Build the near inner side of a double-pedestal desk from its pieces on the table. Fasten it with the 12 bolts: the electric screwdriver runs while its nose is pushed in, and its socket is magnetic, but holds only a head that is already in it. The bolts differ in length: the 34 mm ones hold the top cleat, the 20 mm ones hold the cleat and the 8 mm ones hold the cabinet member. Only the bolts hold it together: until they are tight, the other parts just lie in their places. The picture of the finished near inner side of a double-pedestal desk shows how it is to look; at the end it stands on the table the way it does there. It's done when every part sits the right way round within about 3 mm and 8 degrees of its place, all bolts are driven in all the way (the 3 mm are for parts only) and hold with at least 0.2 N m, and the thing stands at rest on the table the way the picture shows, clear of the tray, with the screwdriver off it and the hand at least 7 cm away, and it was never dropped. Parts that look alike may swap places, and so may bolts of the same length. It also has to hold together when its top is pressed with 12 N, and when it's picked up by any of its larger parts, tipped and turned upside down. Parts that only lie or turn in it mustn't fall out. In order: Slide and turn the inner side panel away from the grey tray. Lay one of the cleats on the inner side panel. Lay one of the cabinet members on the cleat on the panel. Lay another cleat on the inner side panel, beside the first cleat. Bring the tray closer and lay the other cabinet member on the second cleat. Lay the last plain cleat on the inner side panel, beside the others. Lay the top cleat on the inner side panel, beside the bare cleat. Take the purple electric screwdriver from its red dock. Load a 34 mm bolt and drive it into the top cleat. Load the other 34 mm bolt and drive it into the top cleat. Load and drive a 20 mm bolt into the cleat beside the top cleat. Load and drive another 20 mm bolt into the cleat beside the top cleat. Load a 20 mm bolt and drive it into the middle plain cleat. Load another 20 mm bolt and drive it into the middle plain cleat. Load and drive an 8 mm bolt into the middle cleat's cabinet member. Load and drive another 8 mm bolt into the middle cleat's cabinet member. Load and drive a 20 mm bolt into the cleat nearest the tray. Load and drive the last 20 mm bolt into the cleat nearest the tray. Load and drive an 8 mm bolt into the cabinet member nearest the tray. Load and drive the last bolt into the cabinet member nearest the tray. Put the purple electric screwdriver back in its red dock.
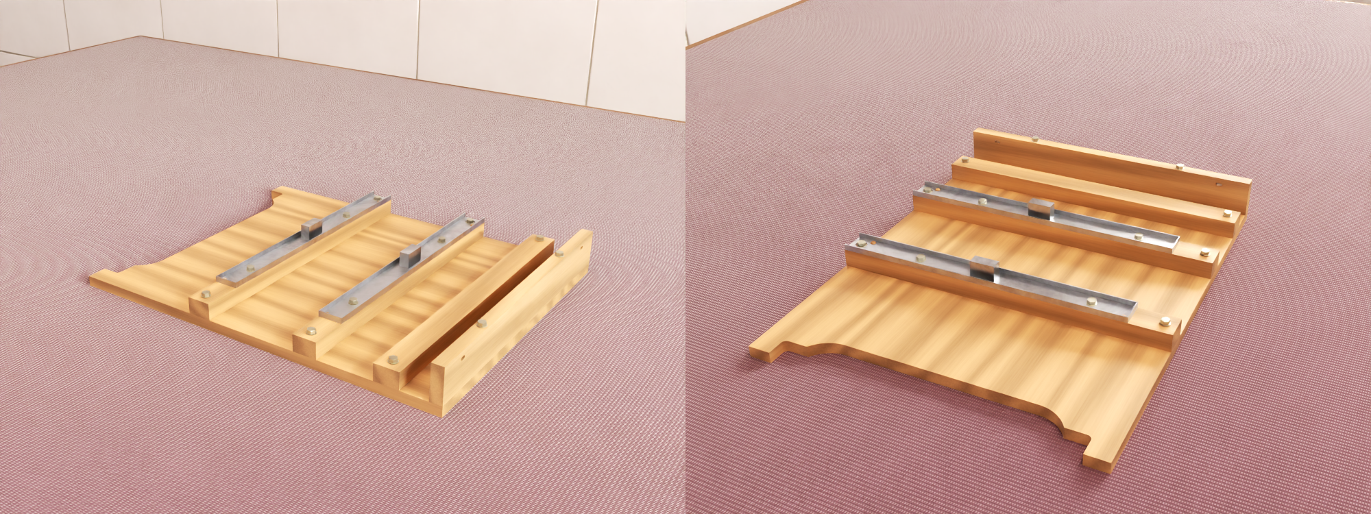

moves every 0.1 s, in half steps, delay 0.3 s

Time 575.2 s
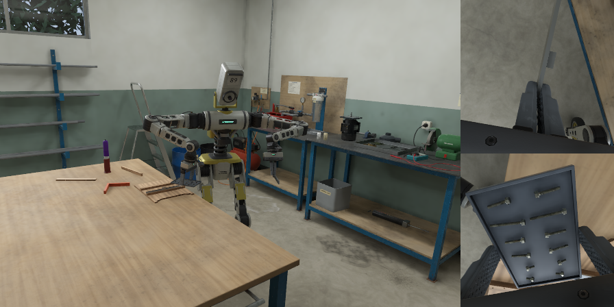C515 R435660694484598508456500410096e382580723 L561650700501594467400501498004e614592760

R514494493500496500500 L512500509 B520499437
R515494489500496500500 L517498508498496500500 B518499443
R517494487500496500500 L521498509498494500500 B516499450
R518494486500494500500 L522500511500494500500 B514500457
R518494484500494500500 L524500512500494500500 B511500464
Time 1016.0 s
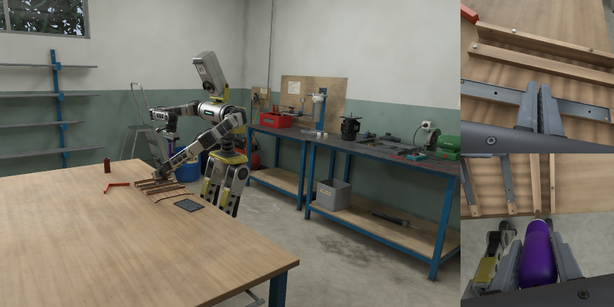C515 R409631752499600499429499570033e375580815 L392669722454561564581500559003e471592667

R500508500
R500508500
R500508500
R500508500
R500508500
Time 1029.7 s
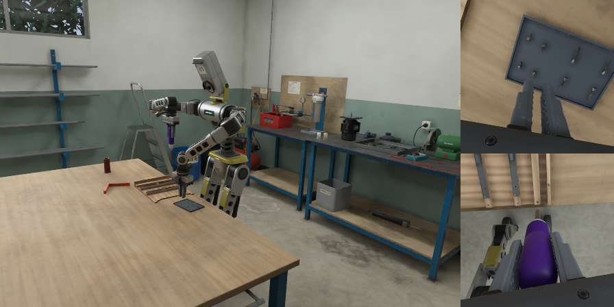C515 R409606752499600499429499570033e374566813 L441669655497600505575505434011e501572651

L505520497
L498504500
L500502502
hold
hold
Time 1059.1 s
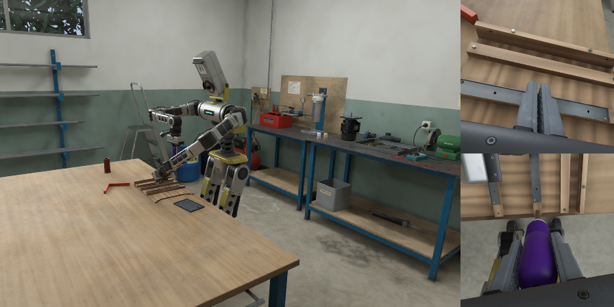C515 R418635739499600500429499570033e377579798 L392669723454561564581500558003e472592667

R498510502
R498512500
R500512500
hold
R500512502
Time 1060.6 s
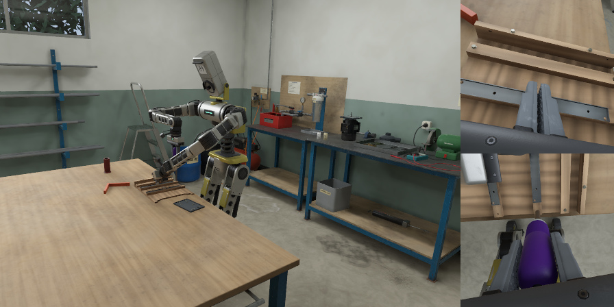C515 R418636739499600500429499570033e377580798 L392669723454561564581500558003e472592667

R498512500
hold
hold
R500512502
hold
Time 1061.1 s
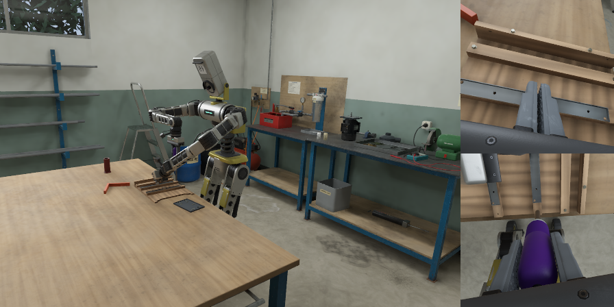C515 R418636739499600500429499570033e377580798 L392669723454561564581500558003e472592667

hold
hold
R500512500
hold
hold
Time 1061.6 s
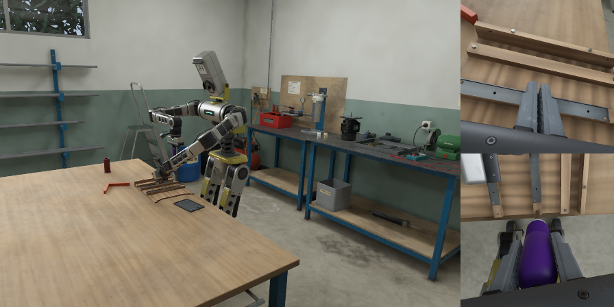C515 R418636739499600500429499570033e377580798 L392669723454561564581500558003e472592667

hold
hold
R500512502
hold
hold
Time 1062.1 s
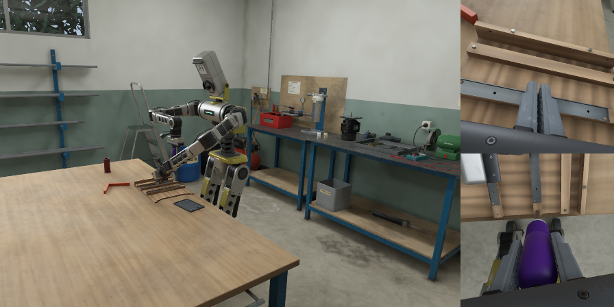C515 R418636739499600500429499570033e377580798 L392669723454561564581500558003e472592667

hold
R498512500
hold
hold
R500512502
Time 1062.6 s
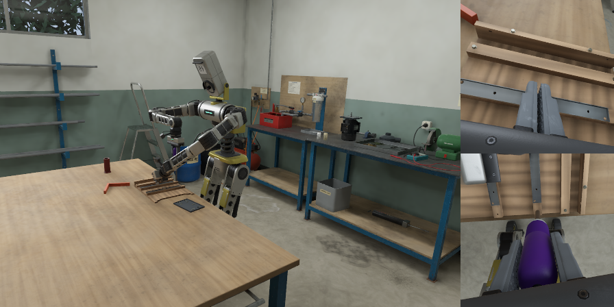C515 R418637739499600500429499570033e377580798 L392669723454561564581500558003e472592667

hold
hold
R500512500
hold
R500514500
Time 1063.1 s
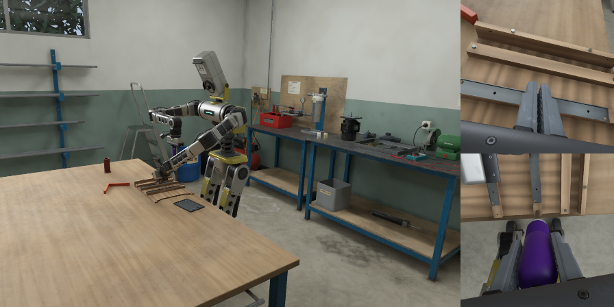C515 R418637739499600500429499570033e377580798 L392669723454561564581500558003e472592667

hold
hold
hold
hold
hold
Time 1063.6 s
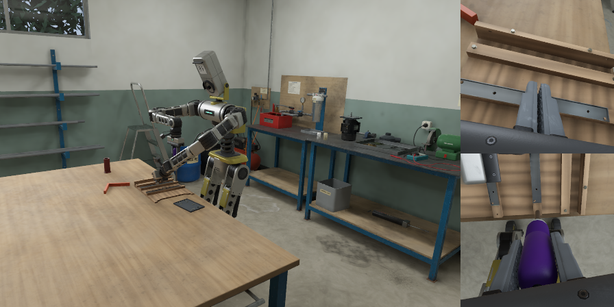C515 R418637739499600500428499569033e377580798 L392669723454561564581500558003e472592667

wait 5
Re520592513
hold
hold
hold
hold
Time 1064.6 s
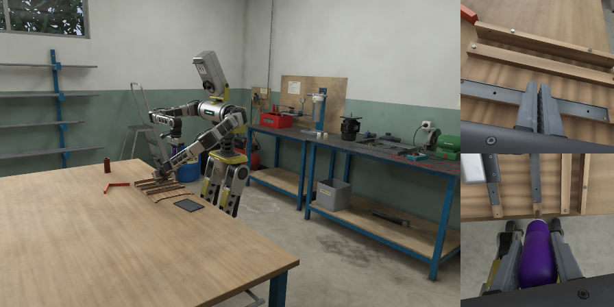C515 R419637739498600500429499570033e379591799 L392669723454561564581500558003e472592667

hold
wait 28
R498512502 L498504500
R500510502 L498506500
R500506502 L500506500
R500502500 L500506500
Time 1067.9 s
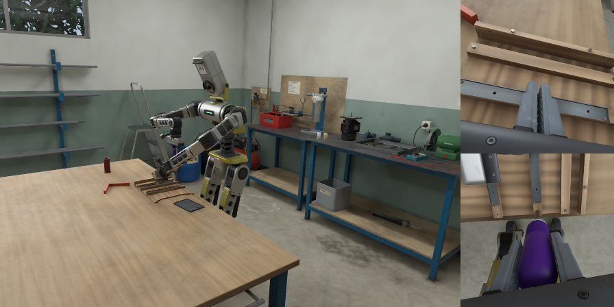C515 R418637739499600500429499570033e379591799 L392669723454561564581500558003e472592667

R500498500
R500496500
R500492500
R498488500
R498482500
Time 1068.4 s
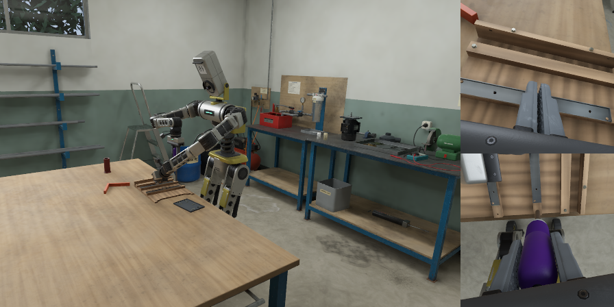C515 R418636739499600500429499570033e379590799 L392669723454561564581500558003e472593667

R500478500
R500474500
R500464500e493470494 L502500500
R500454500e489450493 L504494499
R500446500e489438493 L510478490500496492500
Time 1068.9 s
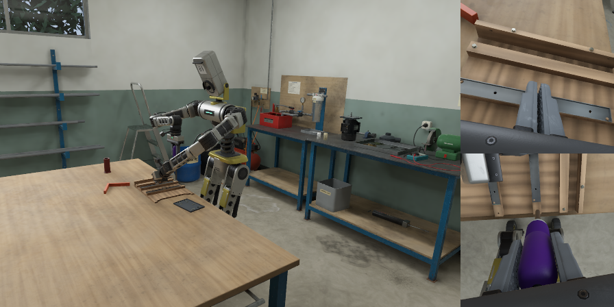C515 R418632739499600500429499570033e379588798 L392670723454561564581500559003e472593667

R502442500e491438496 L521466478500488484504
R500442502 L540464458501476469500
R500444502e496450499 L560470444501466457504
R500446500 L571478432499458451500
R500450500e500454500 L575486429497454448503
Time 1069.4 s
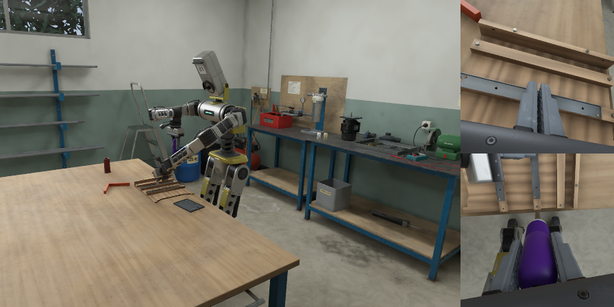C515 R418620740499600500429499570033e376575797 L395665719455565561577493563004e473582663

R500464500 L569494431498454454500e506416501
R498478500e500478502 L561500440497460460500e520454494
R498488500500500500500 L560508444496462464500e536482486
L560504442493458466500
L567508441493454466500
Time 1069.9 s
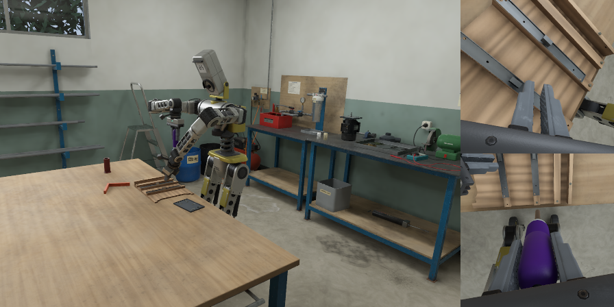C515 R418608740499600500429499570033e376566797 L412660703464581546543470585009e474560661

L570508434491450465505
L576510427488444462500
L579512421486438464497
L579518421483436467500
L578526425482436471500
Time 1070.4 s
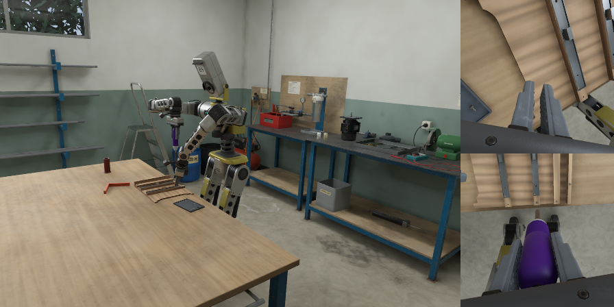C515 R418606740499600500429499570033e376565797 L429662687477593530496468595014e487556656

L577532433481440473500e542528487
L563536449482450480500e533536489
L543538465487466487500e520538494
L523536481492480492500e509534498
L508526494
